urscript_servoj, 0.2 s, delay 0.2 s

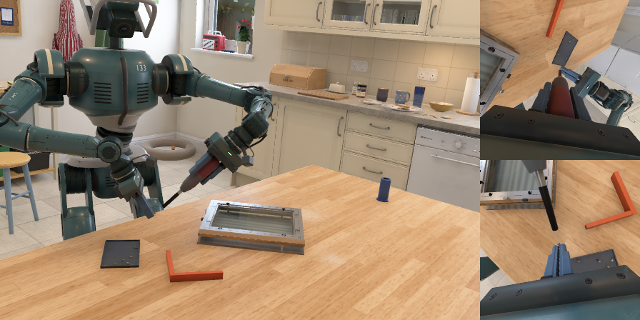R joints 69 33 -89 102 -109 53 -1, 460 -13 96, 17 47 -87, 94 -34 0, 2. L joints 81 38 -86 74 128 -77 24, 508 110 210, -24 -66 -71, 0 -73 68, 35. Torso joints 397. Base. Camera 1623 -395 614, -84 47 -28, 47 88 7
servoj([1.2112, 0.5838, -1.5555, 1.7815, -1.8995, 0.9328, -0.0120]) # right
rq_move(251) # right
servoj([1.4202, 0.6697, -1.4937, 1.2930, 2.2315, -1.3488, 0.4121]) # left
rq_move(174) # left
set_torso([0.397])
set_base([0.000, 0.000, 0.0000])

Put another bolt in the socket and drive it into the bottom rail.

servoj([1.2106, 0.5835, -1.5561, 1.7817, -1.9009, 0.9325, -0.0112]) # right
rq_move(254) # right
servoj([1.4064, 0.6662, -1.4938, 1.3118, 2.2232, -1.3237, 0.4208]) # left
rq_move(253) # left
set_base([0.000, 0.000, 0.0002])
